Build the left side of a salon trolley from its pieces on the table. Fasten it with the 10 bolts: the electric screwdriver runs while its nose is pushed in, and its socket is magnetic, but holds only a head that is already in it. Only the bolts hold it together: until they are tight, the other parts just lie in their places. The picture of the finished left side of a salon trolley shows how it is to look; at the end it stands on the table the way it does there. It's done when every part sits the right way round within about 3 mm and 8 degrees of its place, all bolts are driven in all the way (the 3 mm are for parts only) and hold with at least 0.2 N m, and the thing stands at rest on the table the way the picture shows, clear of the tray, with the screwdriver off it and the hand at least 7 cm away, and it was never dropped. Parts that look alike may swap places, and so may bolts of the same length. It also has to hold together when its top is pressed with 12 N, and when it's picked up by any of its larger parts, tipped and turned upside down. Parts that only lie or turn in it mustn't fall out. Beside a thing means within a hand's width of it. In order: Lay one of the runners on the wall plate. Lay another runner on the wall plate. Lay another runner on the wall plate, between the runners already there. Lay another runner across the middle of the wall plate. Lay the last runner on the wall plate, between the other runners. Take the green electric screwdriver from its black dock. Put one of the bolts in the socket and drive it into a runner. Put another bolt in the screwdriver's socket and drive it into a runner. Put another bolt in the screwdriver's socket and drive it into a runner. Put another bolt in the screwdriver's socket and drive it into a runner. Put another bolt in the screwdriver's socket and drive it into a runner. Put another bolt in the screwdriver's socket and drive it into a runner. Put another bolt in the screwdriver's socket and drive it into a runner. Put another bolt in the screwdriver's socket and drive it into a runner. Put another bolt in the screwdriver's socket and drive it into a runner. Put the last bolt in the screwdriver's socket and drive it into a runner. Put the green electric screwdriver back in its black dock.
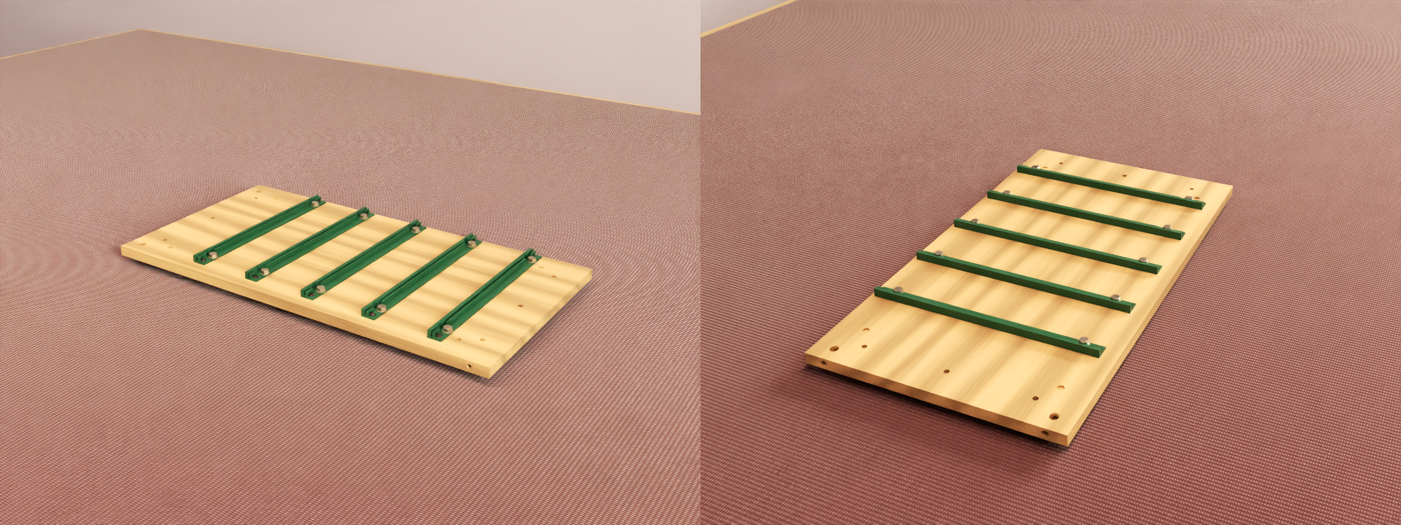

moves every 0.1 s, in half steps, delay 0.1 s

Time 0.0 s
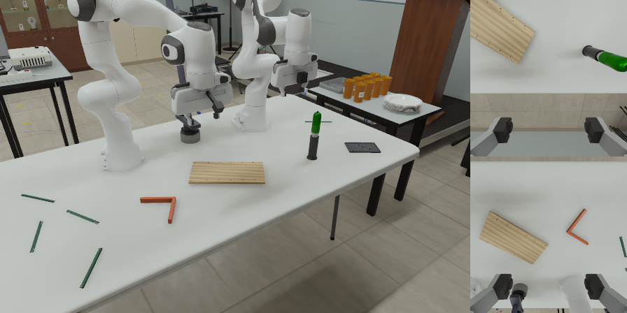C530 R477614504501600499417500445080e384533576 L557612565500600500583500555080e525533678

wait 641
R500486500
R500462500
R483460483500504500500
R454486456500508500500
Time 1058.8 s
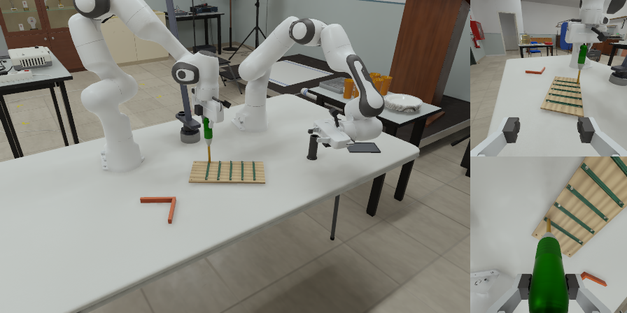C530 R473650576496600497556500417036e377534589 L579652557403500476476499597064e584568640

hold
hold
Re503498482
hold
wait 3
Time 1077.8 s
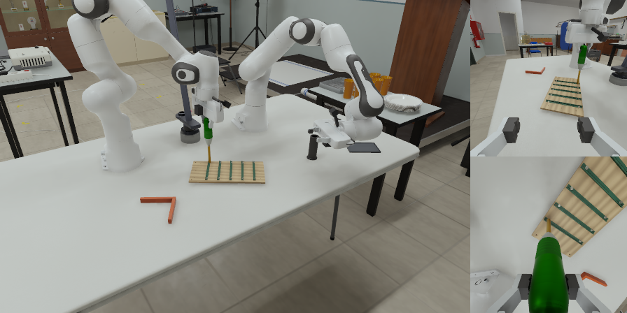C530 R473649576496600497556500417036e376534587 L578651557403499476476499597064e584568641

R537500513493500522500 L486460502458496488500
R551502516492500531500 L476470502444496485500
R556506515494500529500 L467472502440496483500
R553510515494500529500 L463476503442496482500
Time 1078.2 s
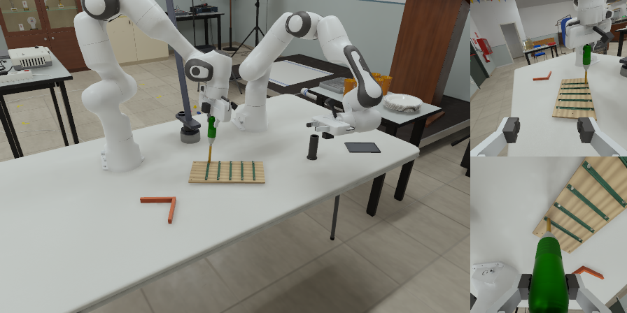C530 R478649577484598493556503417036e389534583 L576643557403500475475520595064e580561644

R551512516494500529500 L463480503442494482500
R550514515495500528500 L460480503442496482500
R550514515494500526500 L459484501442496479500
R538492510496500517500 L459484501442496479500
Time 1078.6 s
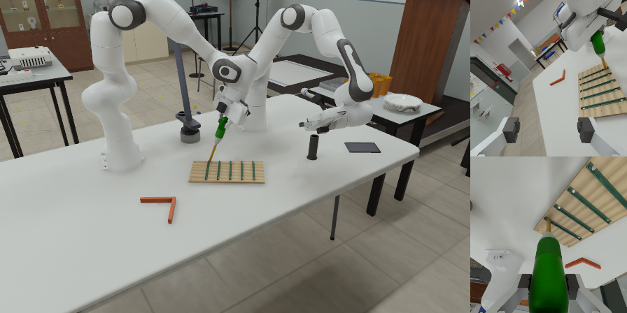C530 R490652580459590487553512416036e411540575 L567638558404500471478566572064e575555647

R523460502498502507500 L459488501443496480500
R514430483496512490500 L462488501443496480500
R513418463493524477500 L462488501442494479500
R514414443494532468500 L462488501442494479500
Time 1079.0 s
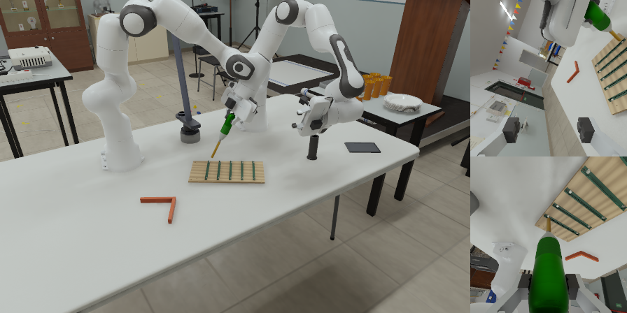C530 R495647581452587486551515415036e415542573 L560635558405501468487590541064e569550650

R519414430495536467500 L459490501443496477500
R522422425498540467500 L457490503445496476500
R525428425498540467500 L456490504445496476500
R522438428501538470500 L457490505443496477500
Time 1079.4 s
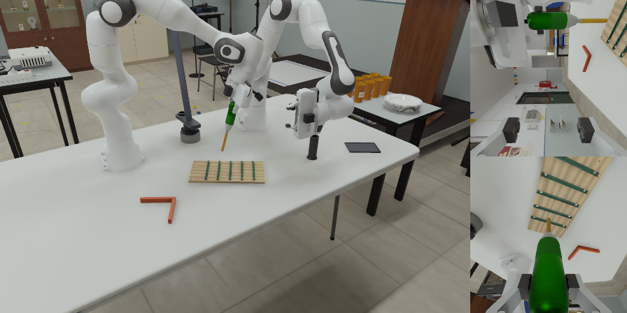C530 R499628567473596493527501404036e401536576 L550632559407501464504600494064e562545652

R519448436502532475500 L457490505442496476500
R516460449503526479500 L457488505444494475500
R514468464501520483500 L457488505444494475500
R507480478501512492500 L459490504445496476500
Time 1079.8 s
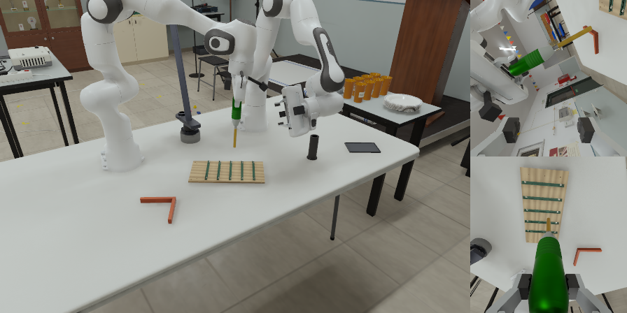C530 R503618555489599498505499400036e395535577 L542631560408501461519589459064e555541654

L456490501447496475500
R500498500500500500500 L457490500445494473500
L457490503445496473500
R500498500 L459492501445496473500
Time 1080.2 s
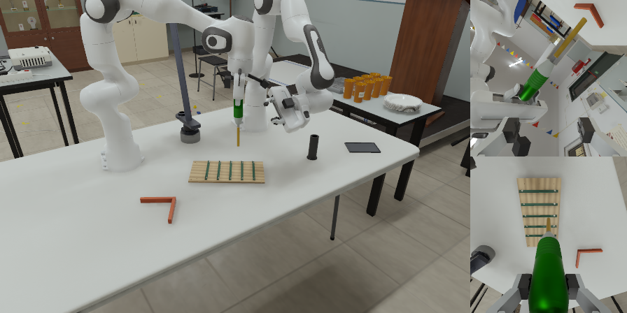C530 R504615551494600500498500400036e394535577 L532628560410501456537555425064e547538656

L457494500448496474500
L462496499452496475500
L468498496459496480500
L471498491473496487500
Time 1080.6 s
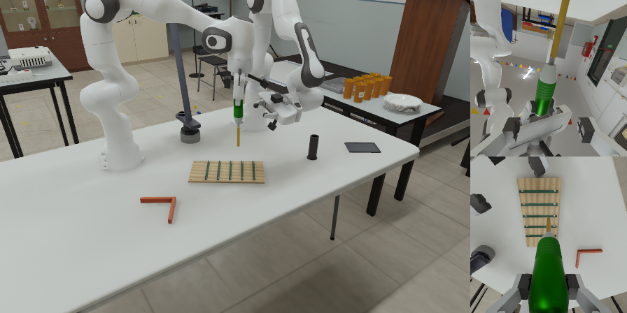C530 R504615551495600500498500400036e393535577 L524627560412500453546515413064e540536658

L470498486486498493500
L477498488
L490500495500500500500
hold
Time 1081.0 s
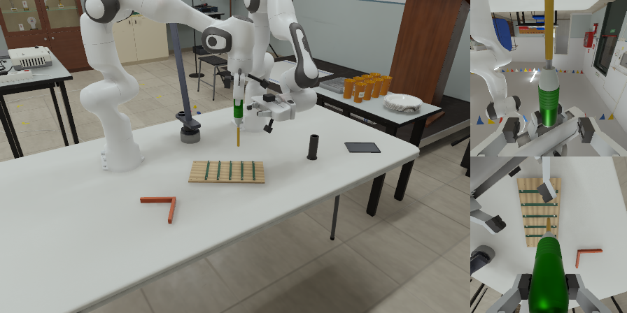C530 R504615551494600500498500400036e394535577 L518626558412500452548500412064e537536658

hold
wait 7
L499500498
L489500494
L474500485
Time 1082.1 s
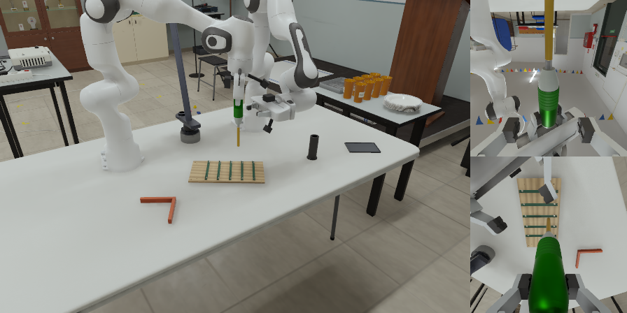C530 R504615551495600500498500400036e393535577 L518626558412500452548500412064e537536658

L458498478
L451498474
L455498475
L465500480
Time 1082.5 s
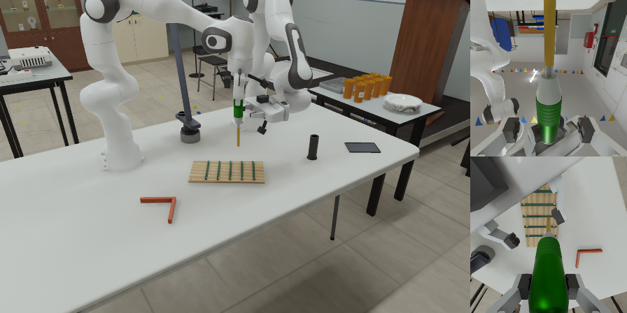C530 R504615551494600500498500400036e394535577 L510626554412500452548500412064e537537656

L473500487
L478500490
L485500492
L490500495
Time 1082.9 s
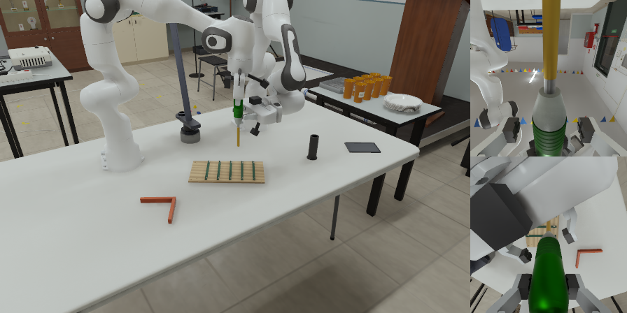C530 R504615551494600500498500400036e393535577 L504626550412500452548500412064e537537654

hold
L499500498
hold
hold
hold
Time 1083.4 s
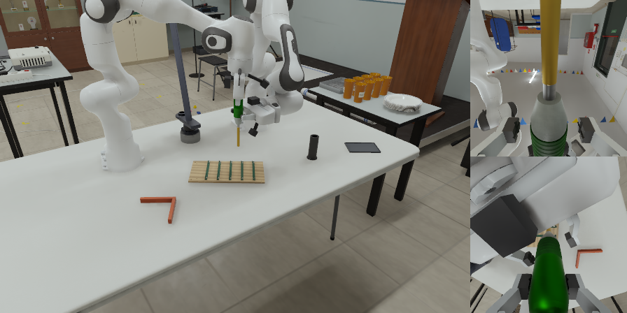C530 R504615551495600500498500400036e393535577 L503626550412500452548500412064e537537654

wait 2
L500500500500500500460
L500500500500500500460
L500500500500500500460
L500500500500500500460
L500500500500500500490
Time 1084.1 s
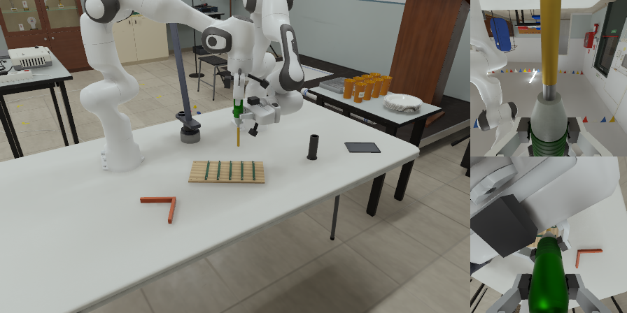C530 R504615551495600500498500400036e393535577 L503626550412500452548500412038e537537654

L500500500500500500490
L500500500500500500490
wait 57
R500500500500500500528
hold
hold
hold
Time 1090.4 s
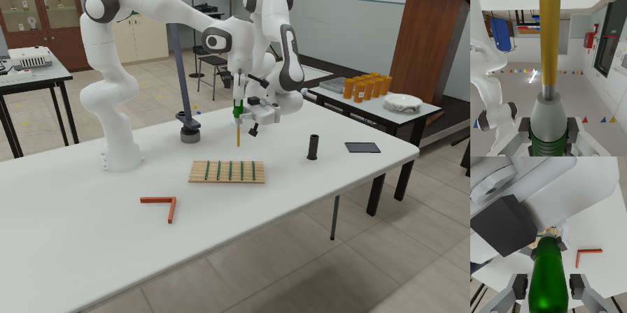C530 R504615551495600500498500400053e393535577 L503627550412500452548500412036e537537654

hold
hold
R500496500 L508496503499498498500
R500484500 L529496515502494496500
R502466499 L556494525505488496500
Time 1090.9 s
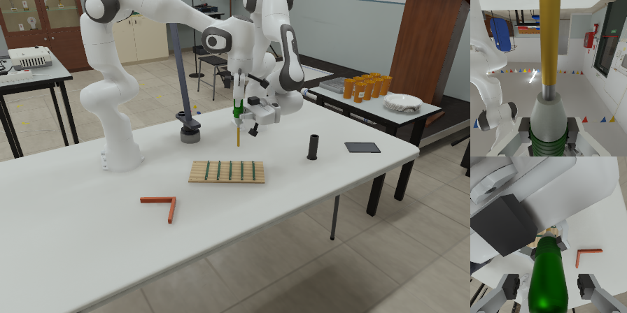C530 R504615551494600500498500400064e393535577 L503626550413500451549500413036e537537654

R503450497 L578490533505484496500
R504440499 L592488539503482495500
R506430500 L600490546505480493500e469492543
R504440502 L603494549505480496500
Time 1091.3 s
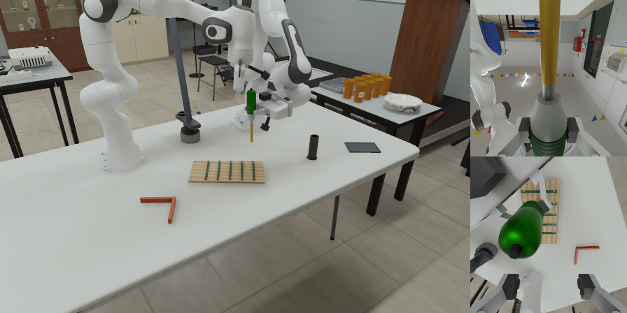C530 R505606551495600500498500400064e392534577 L518625556418505442558501418036e529535662

R500480500 L603496549503480497500
R497522500 L601494550502480499500
R496550498 L601492550502478499500
R497552500 L601490550502478499500
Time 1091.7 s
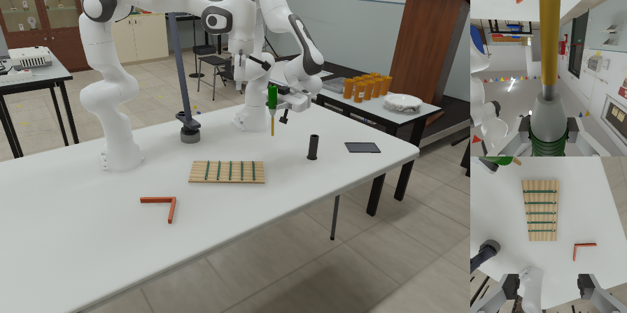C530 R505599551495600500498500400064e392534578 L537624565427508432568501427036e525534669

R497546500 L603490551499480498500
R498530501 L604490553497480500500
R498514501 L604490553497480503500
L604490553497480503500
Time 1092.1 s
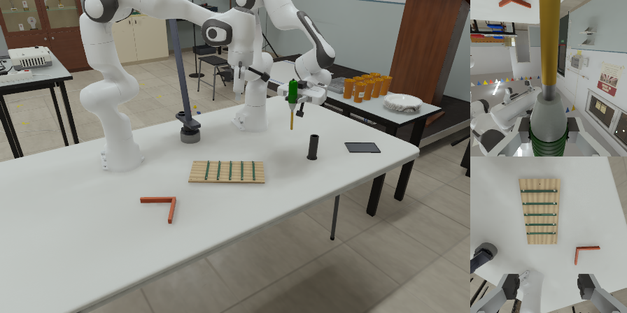C530 R504609551494600500498500400064e393534577 L561622577440508421580500440036e525533672

L604490553497482503500
L597498548495482504500
L579518540495484504500
L558538527495490504500
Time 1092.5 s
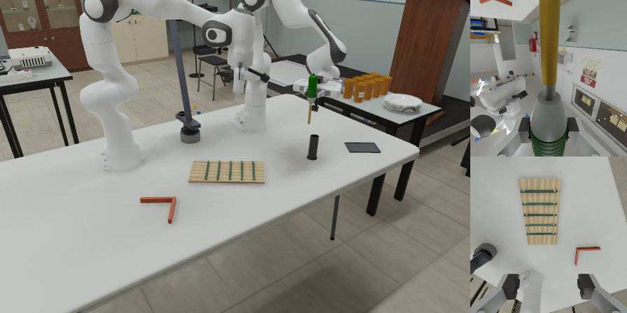C530 R504610551495600500498500400064e393534577 L582620588451506413587501451036e532533673

L529556512498496501500
L511568501500498500500
L500574497
L497576497
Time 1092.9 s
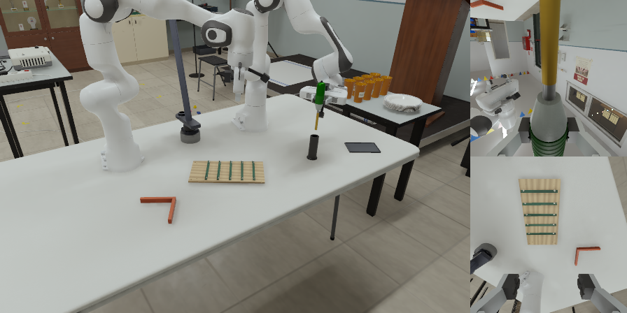C530 R504610551495600500498500400064e393534577 L589631591455503411589501455036e546535670

L499576498
L500574500e573530484
L500568500
L500558500
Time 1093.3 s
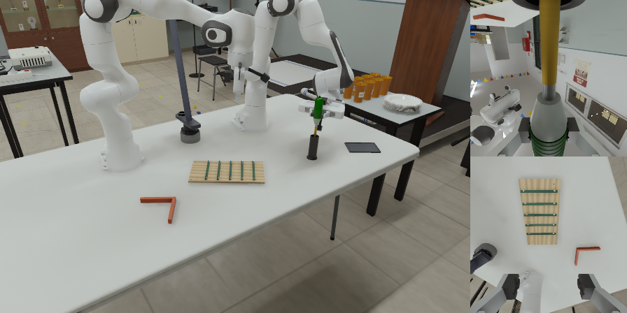C530 R504610551495600500498500400064e393534577 L589645591455503411589501455036e561541666

L498548501
L498534501
L498516501
hold
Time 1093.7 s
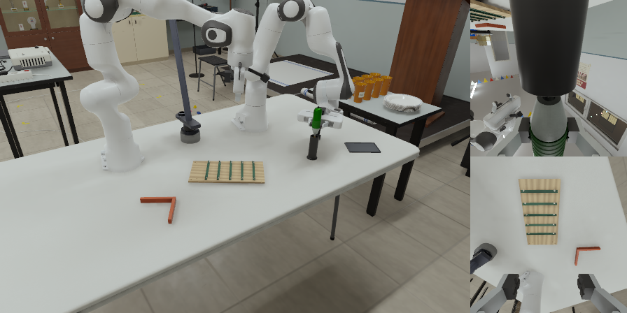C530 R504610551495600500498500400064e393534577 L589658591455503411589501455036e571546663

hold
hold
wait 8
L500502500
L500508500
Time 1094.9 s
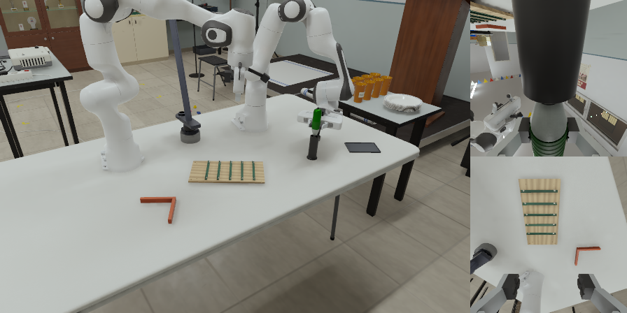C530 R504610551494600500498500400064e393534577 L589658591455504411590501455036e571547663

L501510502
L501510502
L500508500
L500508500
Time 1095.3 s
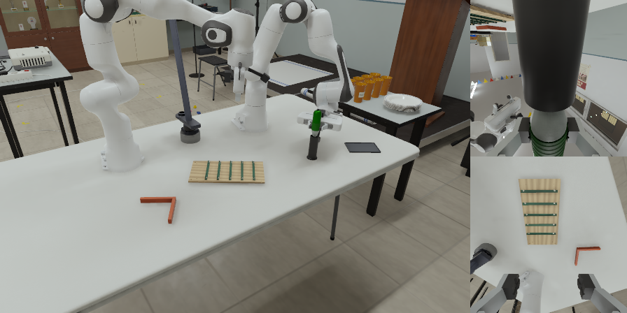C530 R504610551494600500498500400064e393534577 L589660592455503411590501455036e573548663

L500508500
L500508500
L500506500
L500504500
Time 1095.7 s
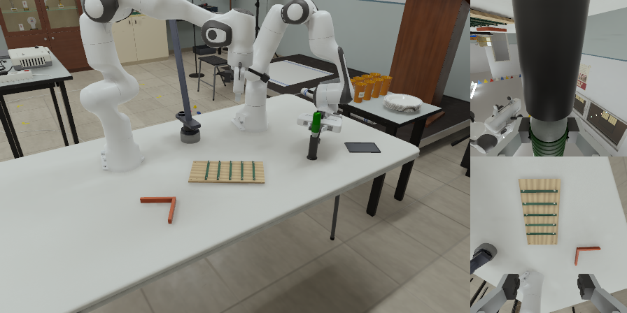C530 R504610551494600500498500400064e393534577 L589662592455503411589501455036e574549662

hold
hold
L500500500
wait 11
L500498500500500500528
hold
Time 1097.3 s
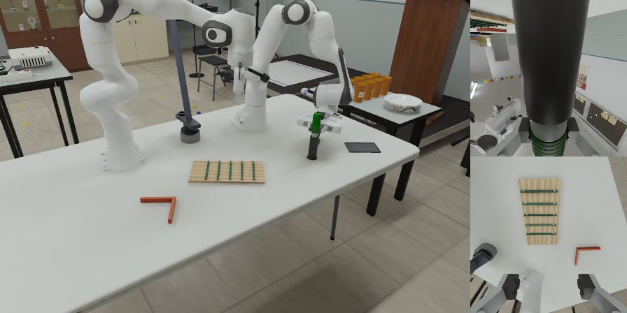C530 R504610551494600500498500400064e393534577 L589663592455504411590501455036e575550662

hold
L500500500
hold
hold
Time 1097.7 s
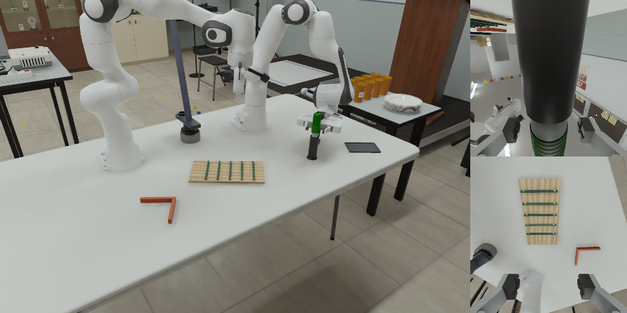C530 R504610551494600500498500400064e393534577 L589663591455503411590501455064e575549662

hold
L502500509
L507502520
L516502537
L522498550
